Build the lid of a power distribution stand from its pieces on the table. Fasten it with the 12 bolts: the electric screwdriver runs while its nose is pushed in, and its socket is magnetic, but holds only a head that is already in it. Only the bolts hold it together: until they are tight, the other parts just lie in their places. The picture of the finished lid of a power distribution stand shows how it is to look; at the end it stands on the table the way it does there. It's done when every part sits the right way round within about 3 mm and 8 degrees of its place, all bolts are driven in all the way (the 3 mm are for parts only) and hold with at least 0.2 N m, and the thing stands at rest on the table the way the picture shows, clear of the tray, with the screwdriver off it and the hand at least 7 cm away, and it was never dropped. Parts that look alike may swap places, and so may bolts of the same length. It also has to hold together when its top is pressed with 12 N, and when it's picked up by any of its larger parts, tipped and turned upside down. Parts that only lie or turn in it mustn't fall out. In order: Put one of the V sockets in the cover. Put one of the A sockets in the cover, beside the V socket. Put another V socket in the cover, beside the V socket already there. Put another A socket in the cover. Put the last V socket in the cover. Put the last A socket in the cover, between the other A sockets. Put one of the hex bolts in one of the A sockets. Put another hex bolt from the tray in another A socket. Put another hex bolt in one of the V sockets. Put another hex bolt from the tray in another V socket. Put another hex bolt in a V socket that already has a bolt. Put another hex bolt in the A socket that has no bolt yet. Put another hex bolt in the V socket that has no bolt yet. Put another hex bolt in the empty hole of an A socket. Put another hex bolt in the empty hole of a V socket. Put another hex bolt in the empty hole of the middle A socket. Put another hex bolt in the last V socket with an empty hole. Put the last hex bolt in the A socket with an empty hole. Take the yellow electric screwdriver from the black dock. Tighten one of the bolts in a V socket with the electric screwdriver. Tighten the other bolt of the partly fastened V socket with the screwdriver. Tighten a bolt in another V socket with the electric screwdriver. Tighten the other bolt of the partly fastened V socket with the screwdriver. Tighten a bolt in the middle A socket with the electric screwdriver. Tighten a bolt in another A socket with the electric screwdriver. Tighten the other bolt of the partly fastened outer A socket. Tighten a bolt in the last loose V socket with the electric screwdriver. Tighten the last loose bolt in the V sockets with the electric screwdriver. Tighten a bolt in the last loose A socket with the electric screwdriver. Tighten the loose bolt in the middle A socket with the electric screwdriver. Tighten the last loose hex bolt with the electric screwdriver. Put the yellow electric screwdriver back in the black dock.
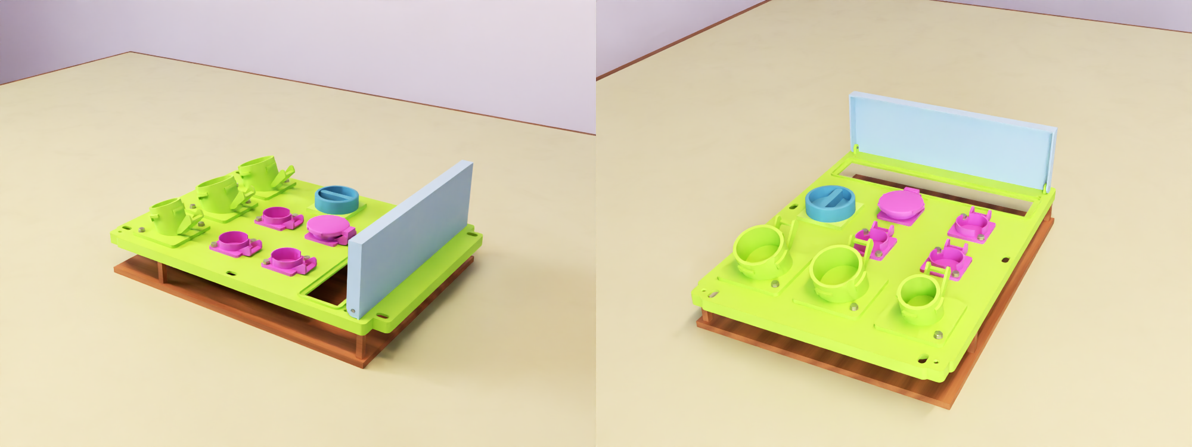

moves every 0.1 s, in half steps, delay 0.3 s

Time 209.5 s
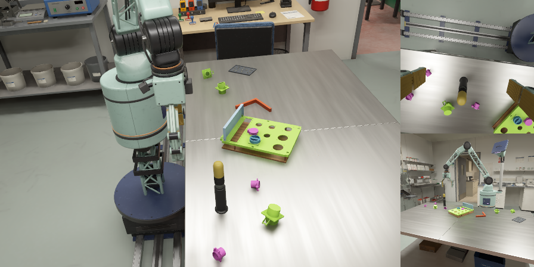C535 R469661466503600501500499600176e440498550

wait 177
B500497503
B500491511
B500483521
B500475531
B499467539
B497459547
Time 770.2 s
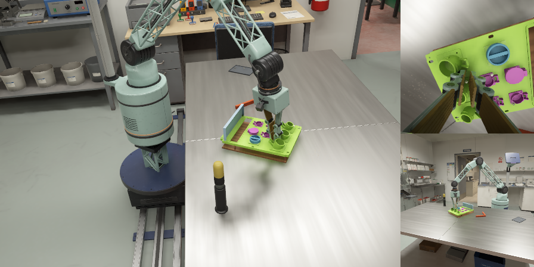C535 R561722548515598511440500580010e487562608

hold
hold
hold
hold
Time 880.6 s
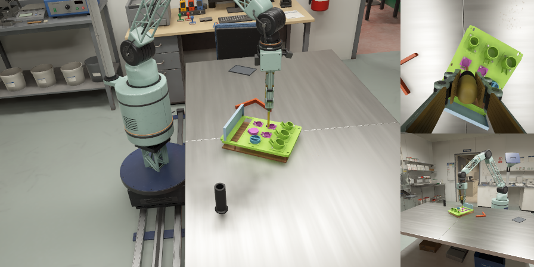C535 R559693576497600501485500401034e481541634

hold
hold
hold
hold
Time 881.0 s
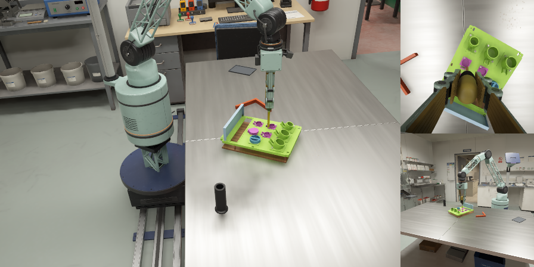C535 R559693576497600501485500401034e481542634

hold
hold
hold
hold
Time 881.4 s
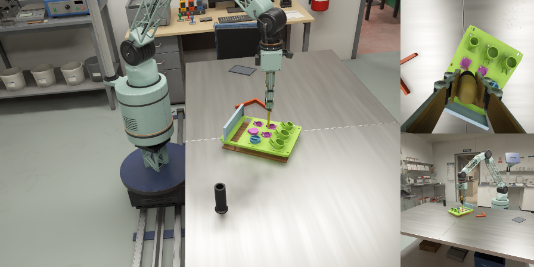C535 R560693576497600501485500401034e481542634

hold
hold
hold
hold
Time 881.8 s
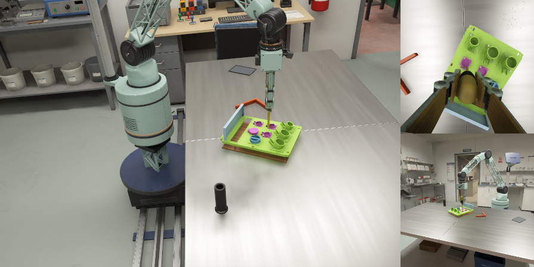C535 R560693576497600501485500401034e481542634

hold
hold
hold
hold
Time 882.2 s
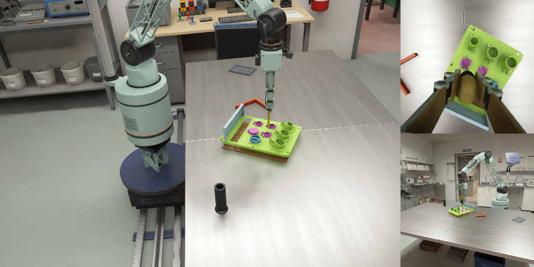C535 R560693576497600501485500401034e481542634

hold
hold
hold
hold
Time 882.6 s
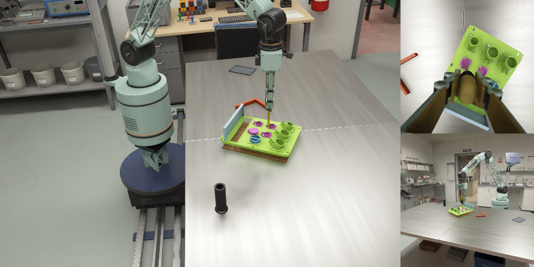C535 R560693576497600501485500401034e481542634

hold
hold
hold
hold
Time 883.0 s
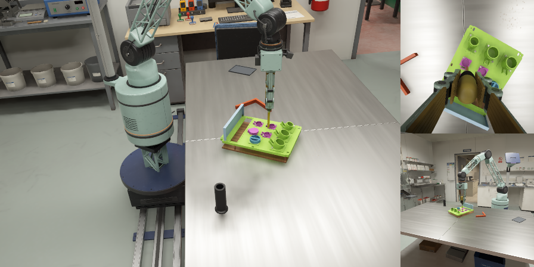C535 R560693576497600500485500401034e481542634

hold
hold
hold
R500504500
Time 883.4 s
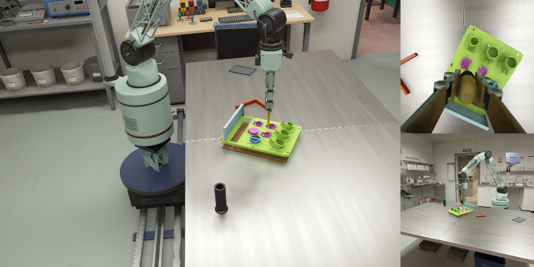C535 R560693576497600501485500401034e481542634

R500502500
R498500501500496500500
R498498501500492500500
R498498501500490500500
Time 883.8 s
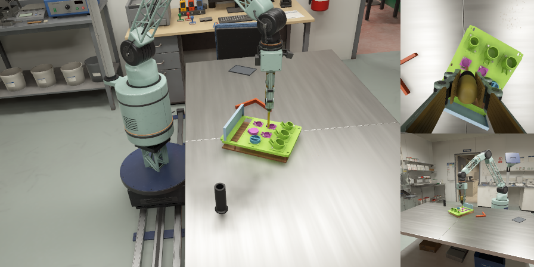C535 R560693576497600501485500401034e481542634

R500498500
R500494500
R500492500
R500490500
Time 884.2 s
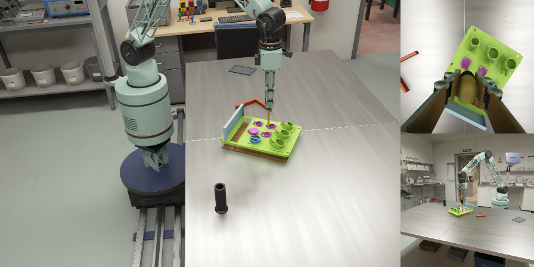C535 R559693576497600500489500401034e481541634

hold
hold
hold
hold
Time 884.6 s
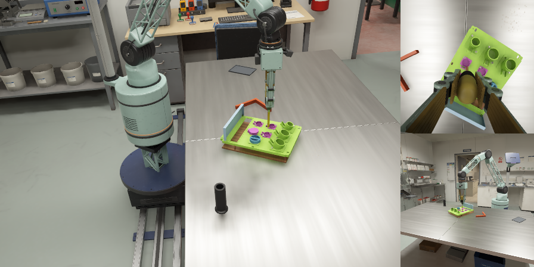C535 R559692576497600500490500401034e480541634

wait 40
R498496501
R498492501
R506482504
R519470506
R534468510
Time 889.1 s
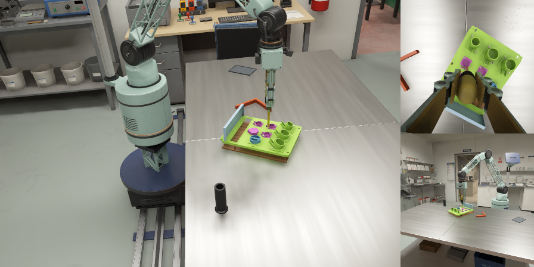C535 R559692576497600500490500401034e480541635

R546476515
R543492514
R522508509
R505518502
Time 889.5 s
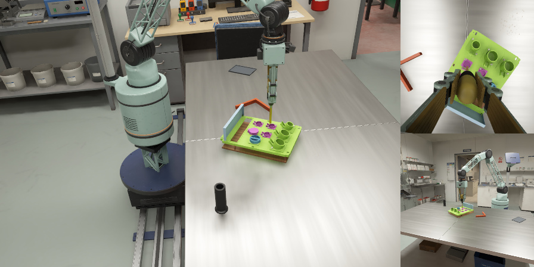C535 R563687577497600500490500401034e481540636

R500516500
R500510500
R498508501
R498506501
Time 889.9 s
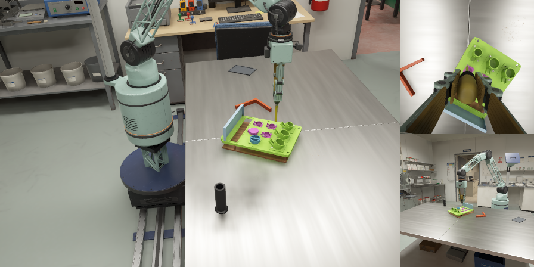C535 R568688579496600500490500400034e485543636

R500506500
R500502500
R500502500
R500502500
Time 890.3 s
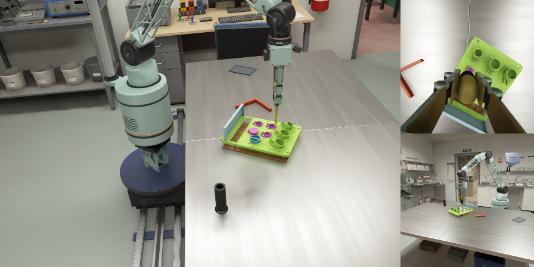C535 R568690579497600500490500401034e485543636

R500502500
R499502498
hold
R501502497
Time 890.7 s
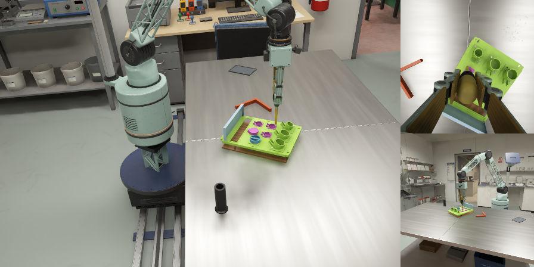C535 R568691579497600500490500401034e485543636

hold
R502502499
hold
hold
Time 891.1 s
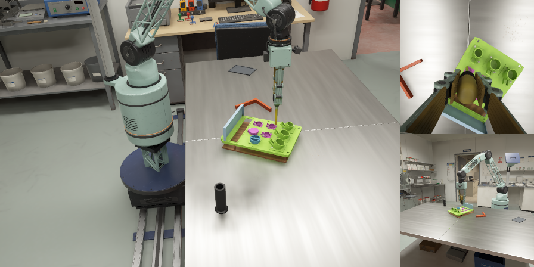C535 R568691579497600501490500401034e485544635

hold
hold
hold
R500504500
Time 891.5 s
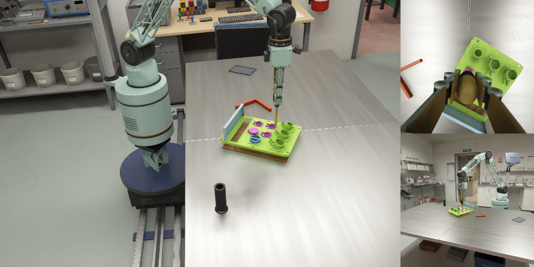C535 R568691579496600501490500401034e486544635

R500508500
R500512500
R500512500
R500512500
hold
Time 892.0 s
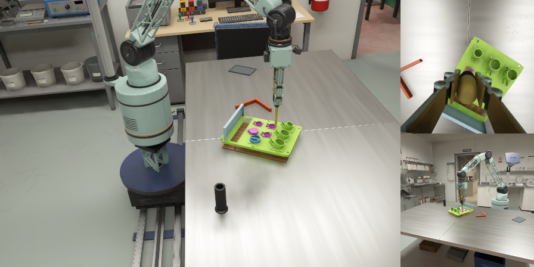C535 R568692579497600500490500401034e486544635

R500510500
hold
R500510500
hold
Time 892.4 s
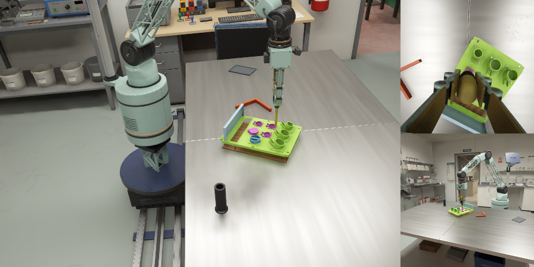C535 R568693579497600500490500401034e486544635

R500510500
hold
hold
hold
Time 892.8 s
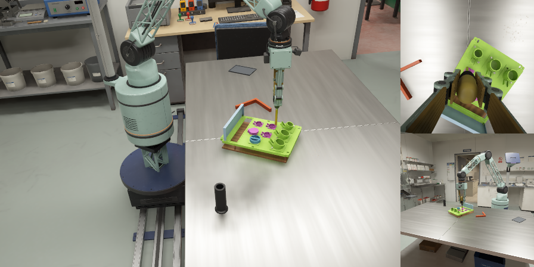C535 R569693579497600500490500401034e486544635

hold
hold
hold
hold
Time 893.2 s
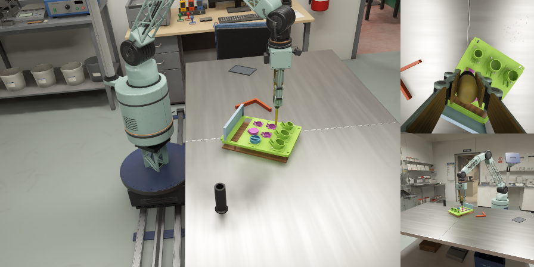C535 R569693579497600501490500401034e486544635

R498510501
hold
hold
hold
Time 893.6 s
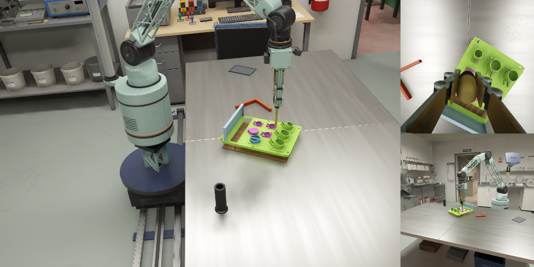C535 R569693579497600501490500401034e486544635

hold
hold
hold
hold
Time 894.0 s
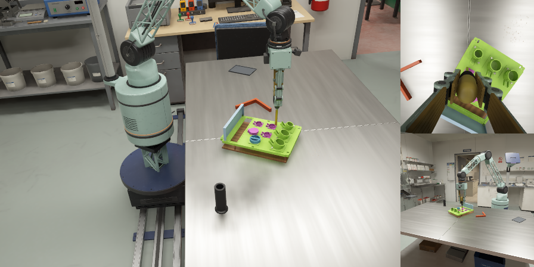C535 R569693579498600501490500401034e486544635

hold
hold
hold
hold
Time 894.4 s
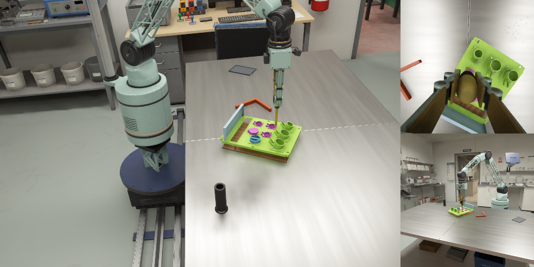C535 R569693579497600500490500400034e486544635

hold
hold
hold
hold
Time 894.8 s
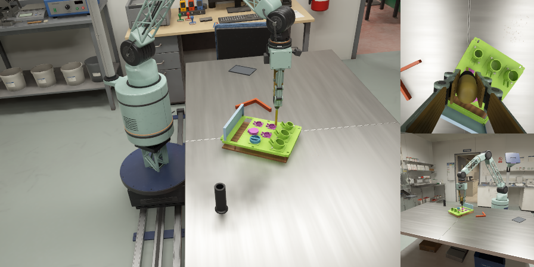C535 R569693579497600500490500400034e486544635

hold
hold
hold
hold
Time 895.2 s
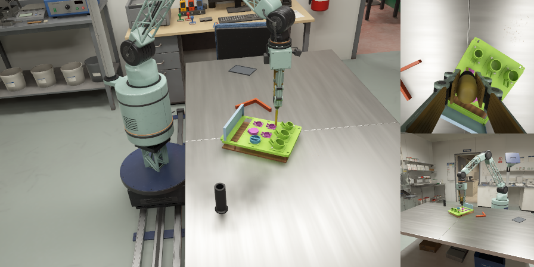C535 R569693579497600500490500401034e486544635

hold
hold
hold
hold
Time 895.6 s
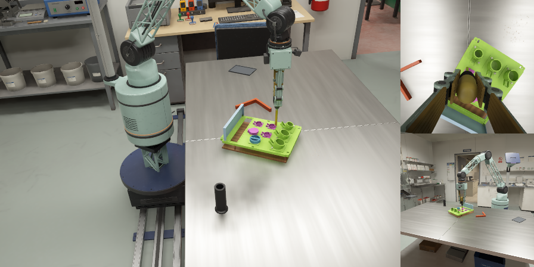C535 R569693579497600501490500401034e486544635

hold
hold
hold
hold
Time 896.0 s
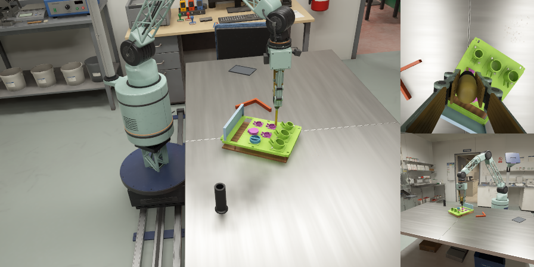C535 R569693579498600501491500400034e486544635

hold
hold
hold
hold
hold
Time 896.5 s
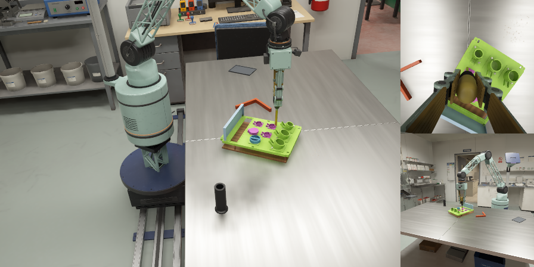C535 R569693579497600501490500401034e486544635

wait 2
R499502498
R499498498501498502500
R497498499498492501500
R498500501498490501500
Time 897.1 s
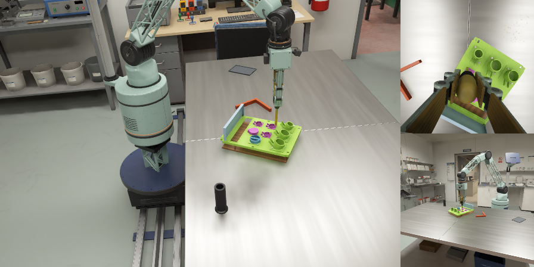C535 R569693579497600501490500401034e486544635

R498498501
R499496498
R499492498
R497490499
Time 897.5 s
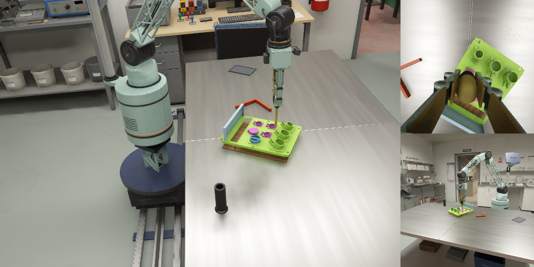C535 R568693579498600500494500400034e486544635

hold
hold
hold
hold
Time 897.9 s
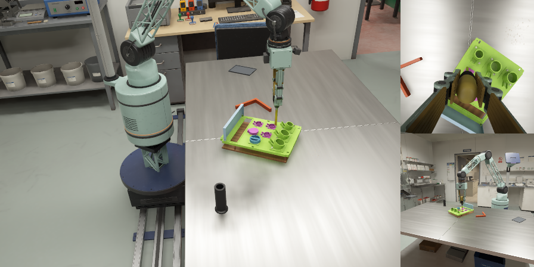C535 R568692579497600501495500400034e485544635

hold
hold
hold
hold
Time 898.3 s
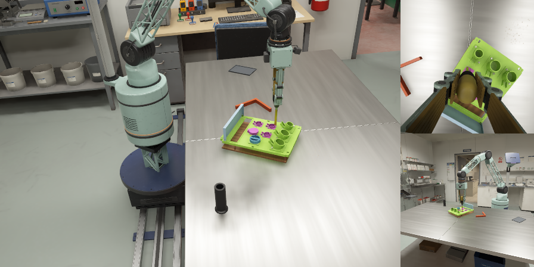C535 R568692579497600500495500400034e486544635

hold
hold
hold
hold
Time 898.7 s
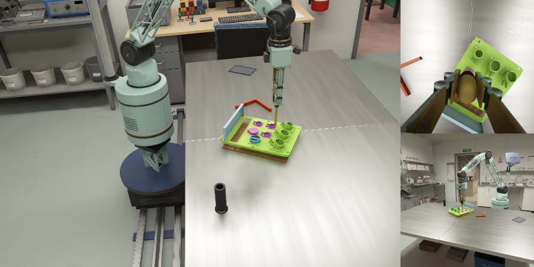C535 R568692579497600500495500400034e486544635

hold
hold
hold
hold
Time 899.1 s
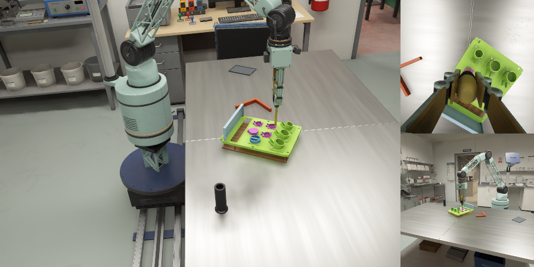C535 R568692579497600500495500400034e486544635

hold
hold
hold
hold
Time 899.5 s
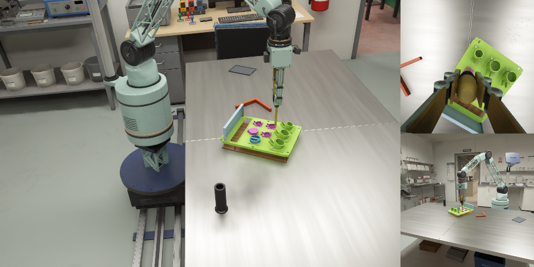C535 R568692579497600500495500400034e486544635

hold
hold
hold
hold
